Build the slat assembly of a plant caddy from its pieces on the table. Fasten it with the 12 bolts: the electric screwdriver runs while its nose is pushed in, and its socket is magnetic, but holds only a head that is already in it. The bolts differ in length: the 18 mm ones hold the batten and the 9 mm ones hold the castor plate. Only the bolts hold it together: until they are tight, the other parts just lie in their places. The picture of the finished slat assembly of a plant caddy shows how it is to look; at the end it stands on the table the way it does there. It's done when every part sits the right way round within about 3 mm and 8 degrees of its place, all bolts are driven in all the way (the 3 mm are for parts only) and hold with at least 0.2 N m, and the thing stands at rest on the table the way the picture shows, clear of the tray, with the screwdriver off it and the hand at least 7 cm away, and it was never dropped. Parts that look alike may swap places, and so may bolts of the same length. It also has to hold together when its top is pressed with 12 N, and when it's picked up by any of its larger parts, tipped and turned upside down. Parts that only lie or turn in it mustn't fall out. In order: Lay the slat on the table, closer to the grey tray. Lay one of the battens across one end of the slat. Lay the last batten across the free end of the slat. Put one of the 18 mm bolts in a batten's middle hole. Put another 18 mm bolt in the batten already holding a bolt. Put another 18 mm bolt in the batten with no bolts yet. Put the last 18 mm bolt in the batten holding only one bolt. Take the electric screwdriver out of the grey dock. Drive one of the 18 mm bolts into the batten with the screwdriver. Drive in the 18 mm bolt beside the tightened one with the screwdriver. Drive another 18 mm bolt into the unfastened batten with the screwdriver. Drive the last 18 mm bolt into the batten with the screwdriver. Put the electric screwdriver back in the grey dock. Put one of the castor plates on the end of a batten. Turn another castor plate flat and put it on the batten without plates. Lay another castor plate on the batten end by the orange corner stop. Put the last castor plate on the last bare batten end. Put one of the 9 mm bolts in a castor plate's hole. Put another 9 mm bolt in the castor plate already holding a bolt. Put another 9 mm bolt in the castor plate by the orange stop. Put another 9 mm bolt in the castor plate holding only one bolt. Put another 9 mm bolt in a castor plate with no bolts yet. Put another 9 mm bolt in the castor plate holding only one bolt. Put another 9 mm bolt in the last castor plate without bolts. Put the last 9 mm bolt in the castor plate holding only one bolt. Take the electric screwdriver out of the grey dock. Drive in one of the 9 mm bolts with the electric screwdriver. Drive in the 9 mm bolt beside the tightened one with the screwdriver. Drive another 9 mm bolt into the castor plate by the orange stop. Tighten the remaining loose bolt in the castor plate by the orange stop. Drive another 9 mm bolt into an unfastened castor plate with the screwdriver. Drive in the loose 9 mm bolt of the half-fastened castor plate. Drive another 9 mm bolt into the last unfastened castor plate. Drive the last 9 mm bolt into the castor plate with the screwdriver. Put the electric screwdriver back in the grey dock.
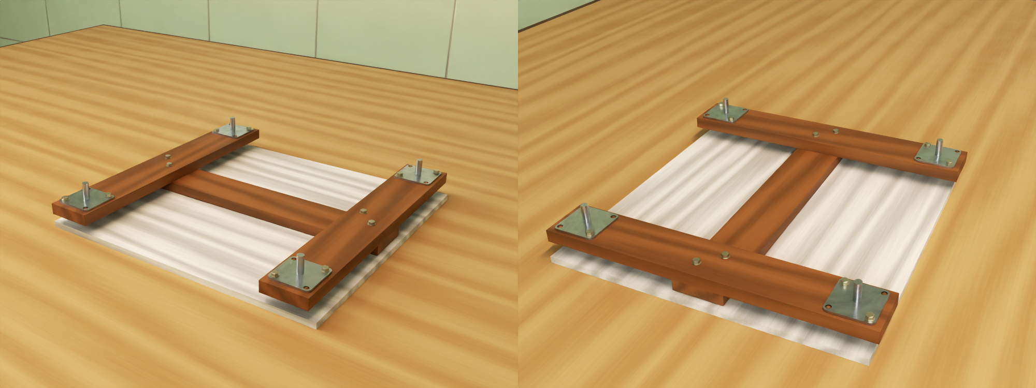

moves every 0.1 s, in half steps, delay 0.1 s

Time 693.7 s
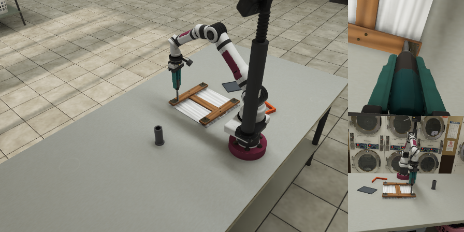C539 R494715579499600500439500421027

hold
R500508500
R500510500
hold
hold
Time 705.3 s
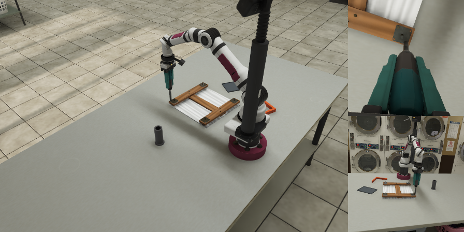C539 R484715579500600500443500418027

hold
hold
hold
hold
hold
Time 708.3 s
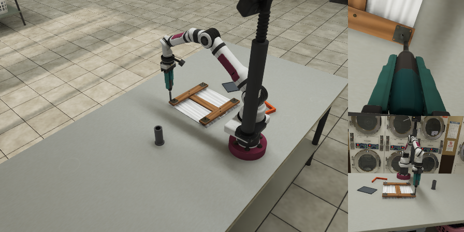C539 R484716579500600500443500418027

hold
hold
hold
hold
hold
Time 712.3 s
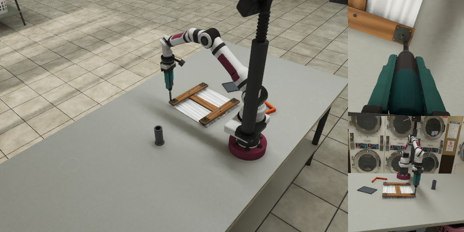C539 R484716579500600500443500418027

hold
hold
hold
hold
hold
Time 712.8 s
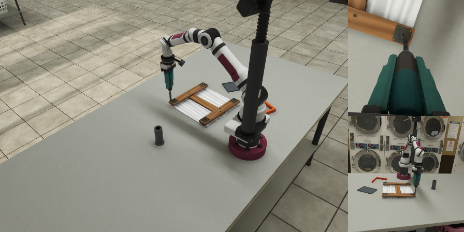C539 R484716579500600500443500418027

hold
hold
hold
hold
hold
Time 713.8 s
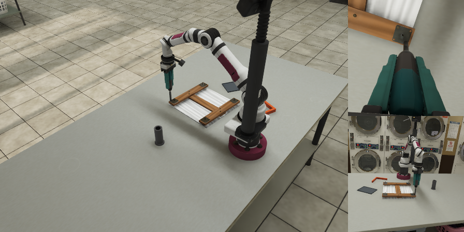C539 R484716579500600500443500418027

hold
hold
hold
hold
hold
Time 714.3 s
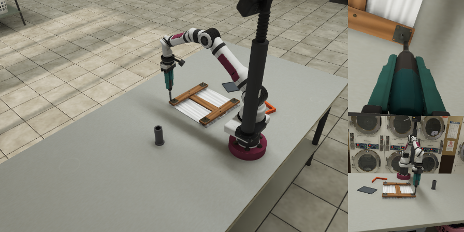C539 R484716579500600500443500418027

hold
hold
hold
R502506501
R502500501
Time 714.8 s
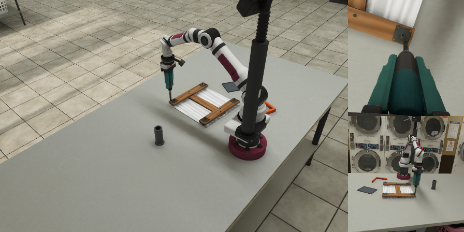C539 R484716579500600500443500418027

R500498500
R498498499504500497500
R497498496506500497500
R496500495509500496500
R495500493511498492500
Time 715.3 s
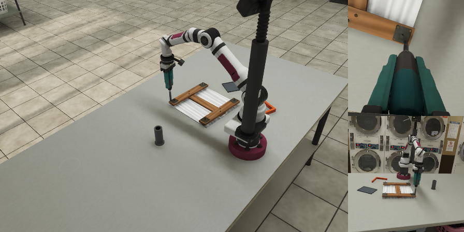C539 R484715579501600502443502418027

R494500490514498492500
R493502487515500490500
R492502489515500490500
R492504489512500491500
R492504489512500491500
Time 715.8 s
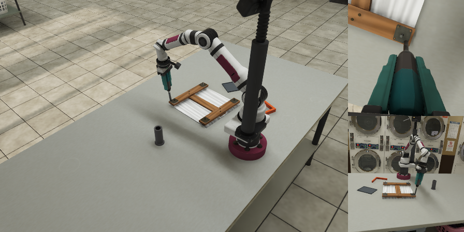C539 R482715576509599514444516419027

R492504489515500490500
R493504487514500492500
R493504487512500491500
R492504489512500491500
R492504489512500491500
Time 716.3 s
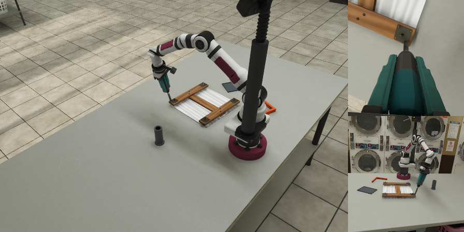C539 R480716573517595526446531422027

R494504490511500492500
R494504490508500493500
R497504494505500496500
hold
R501498498
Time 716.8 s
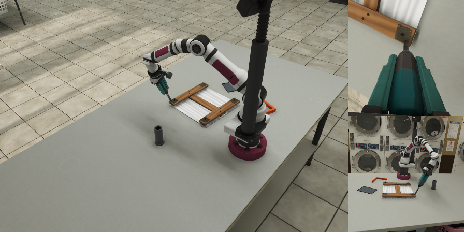C539 R479717571524591535449542425027

R501496498
R501492498
R500490500
R498486499
R498482492500498500500
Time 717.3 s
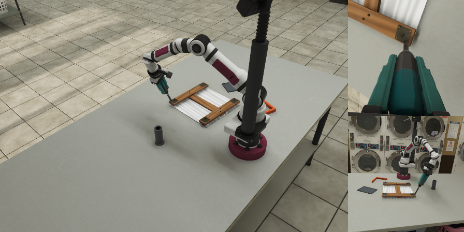C539 R479715571524591534449542425027

R495476477497492501500
R493470455494486503500
R491464429488480505500
R489458412485476506500
R488456400482474504500
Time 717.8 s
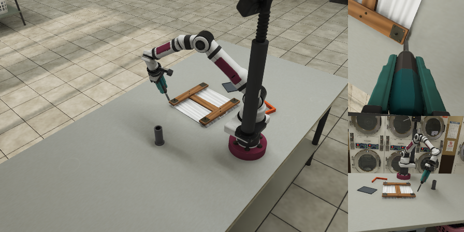C539 R477709562518593533455538419027

R488460396481474506500
R488464396481474506500
R489468394479472505500
R488472391478472504500
R488476391477470505500
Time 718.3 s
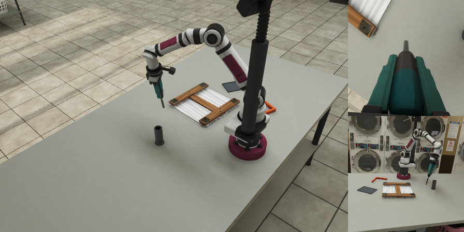C539 R474699536507597522474523406027

R489482390477470505500
R491488395478470504500
R491492408481474501500
R493494433484480500500
R495496459488488501500
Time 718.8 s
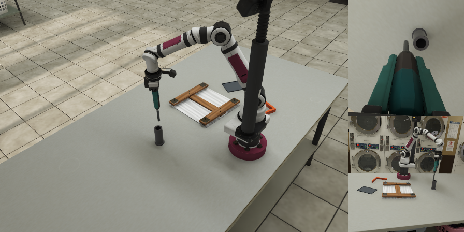C539 R471695510500600505499505400027

R497498480
hold
R499498497
hold
hold
hold
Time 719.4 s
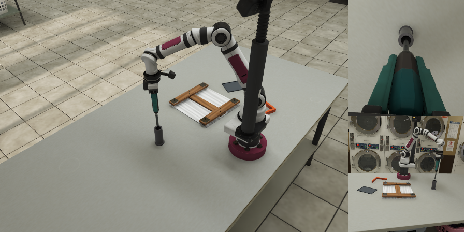C539 R471695504499600500504500400027

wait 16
R500500500
R500504500
R502508501
R502518501
R502528501
R503544499
R504558497
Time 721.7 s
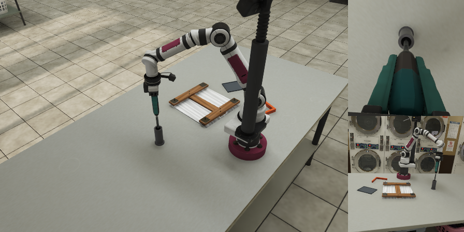C539 R471699504500600500504500400027

R503568499
R502570501
R502558501
R500544500
R500528500
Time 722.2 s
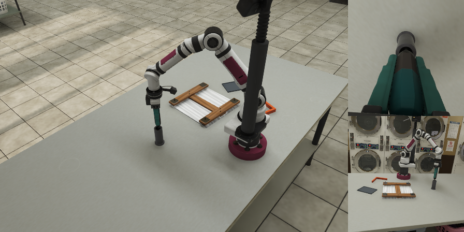C539 R471716504500600500504500400027

R499516502
R499508502
R500504500
hold
hold
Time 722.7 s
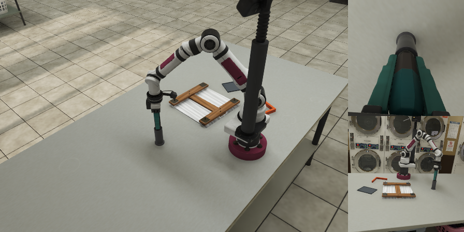C539 R471720504499600500504500400027

hold
hold
hold
hold
R502502501500500500519
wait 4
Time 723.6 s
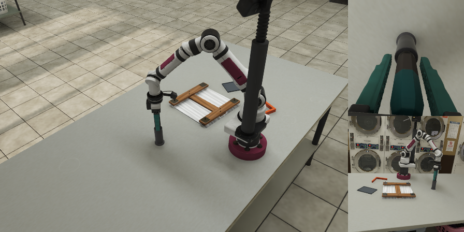C539 R471720504499600500504500400046

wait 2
R500494500
R500482500
R498458499
R499434497
R501410498
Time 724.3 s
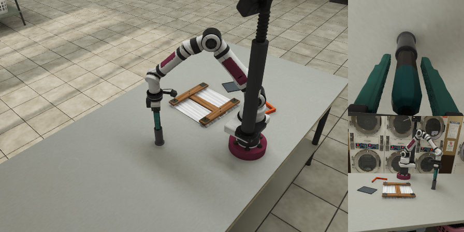C539 R471716504499600500504500400046

R503398499
R513394498
R521402495
R518430496
R510464499
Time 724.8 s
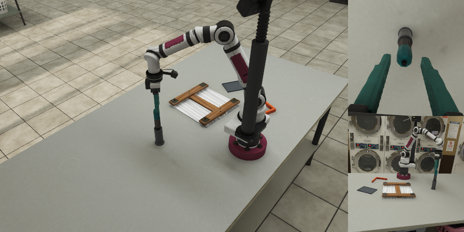C539 R473691503498600500504500400046

hold
R500498500
hold
hold
hold
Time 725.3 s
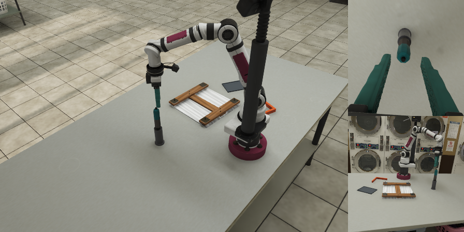C539 R474687503499600500504500400046

hold
hold
hold
hold
hold
